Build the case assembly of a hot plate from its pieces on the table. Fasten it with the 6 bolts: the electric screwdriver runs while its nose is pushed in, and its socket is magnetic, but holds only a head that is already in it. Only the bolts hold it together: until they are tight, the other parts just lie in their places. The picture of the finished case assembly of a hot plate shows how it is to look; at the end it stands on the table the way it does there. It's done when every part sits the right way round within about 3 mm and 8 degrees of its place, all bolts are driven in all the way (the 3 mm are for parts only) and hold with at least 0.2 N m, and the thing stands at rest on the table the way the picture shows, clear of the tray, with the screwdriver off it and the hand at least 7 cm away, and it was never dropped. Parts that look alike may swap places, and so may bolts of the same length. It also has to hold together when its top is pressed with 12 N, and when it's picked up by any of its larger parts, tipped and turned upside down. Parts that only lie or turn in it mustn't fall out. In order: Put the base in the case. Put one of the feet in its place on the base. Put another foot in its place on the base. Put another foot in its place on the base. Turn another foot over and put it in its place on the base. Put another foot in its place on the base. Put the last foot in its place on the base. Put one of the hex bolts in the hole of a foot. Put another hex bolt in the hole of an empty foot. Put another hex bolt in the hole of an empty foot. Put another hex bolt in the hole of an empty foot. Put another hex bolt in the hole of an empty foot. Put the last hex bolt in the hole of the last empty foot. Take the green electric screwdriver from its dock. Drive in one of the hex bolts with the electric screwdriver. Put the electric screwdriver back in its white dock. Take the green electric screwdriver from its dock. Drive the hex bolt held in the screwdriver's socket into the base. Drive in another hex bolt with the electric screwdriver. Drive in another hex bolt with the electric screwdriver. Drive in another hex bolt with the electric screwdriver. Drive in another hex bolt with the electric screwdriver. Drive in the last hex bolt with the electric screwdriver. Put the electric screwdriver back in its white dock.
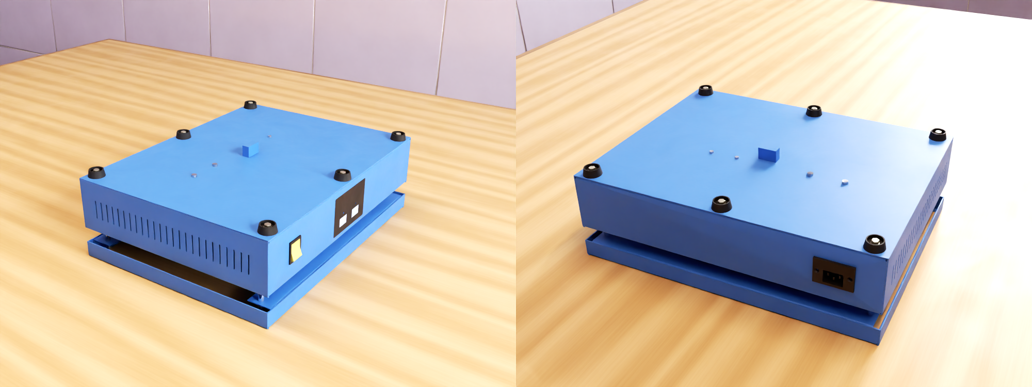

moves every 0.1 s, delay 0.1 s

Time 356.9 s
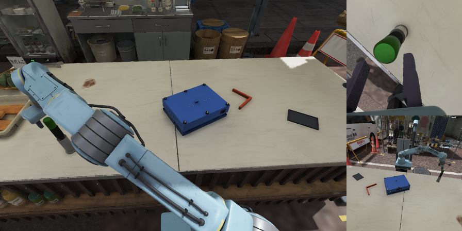C545 R388619361470594516545499590048e468571303

R494520501
R495519502
R496517502
R496513501
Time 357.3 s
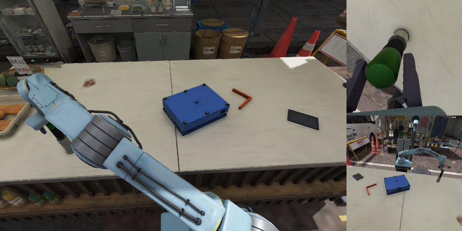C545 R386627362470594516545499590048e466575304

R496511501
R497508501
R499504501
R499502500
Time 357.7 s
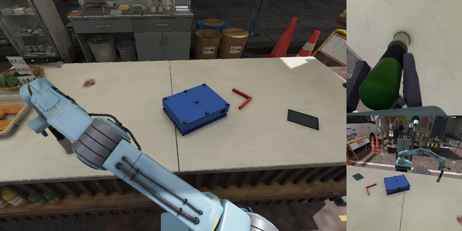C545 R385630362470594516544499590048e465578304

hold
hold
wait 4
R500500500500500500460
R499500499500500500460
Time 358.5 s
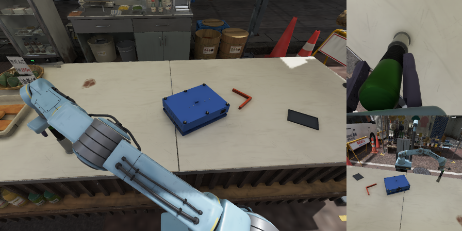C545 R385630362470594516544499590045e465578304

R499500498500500500460
R500500499500500500469
R500500500
hold
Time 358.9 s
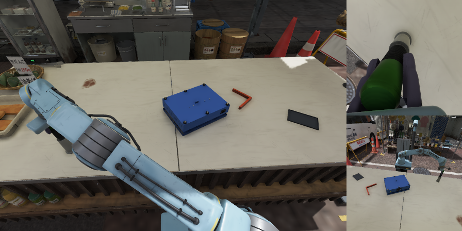C545 R384631361470594516545499590031e465578304

hold
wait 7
R500496500
R500490500e501493501
R500482500e501484501
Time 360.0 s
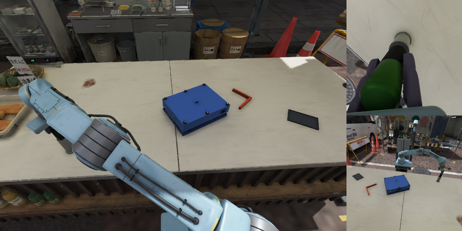C545 R384630361471594516544499590031e465578304

R501475500e500476501
R501471500e500471500
R500469500e500468500
R500467500e499466501
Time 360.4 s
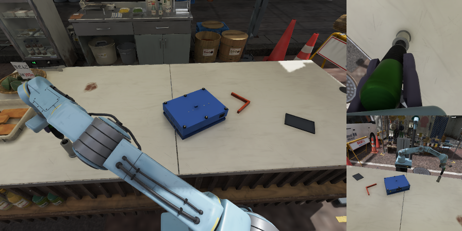C545 R384628362470594516545499590031e466577304

R500466500e498463500
R499468500e497463500
R499472501e496464500
R499476501e495467500
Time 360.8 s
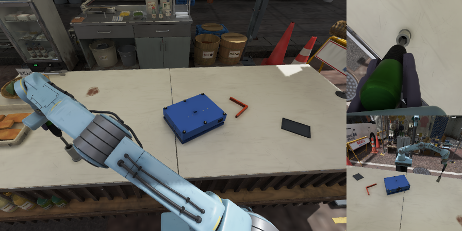C545 R385624361469594517545498589031e467576304

R499482501e494472500
R499490500e494479500
Re495487500
hold
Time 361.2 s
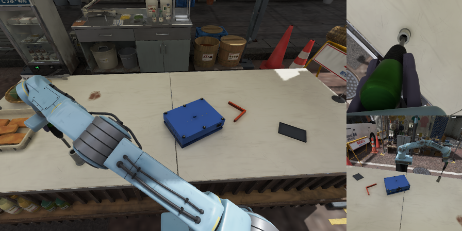C545 R384629361470594516545499590031e465578304

R500499500
hold
hold
hold
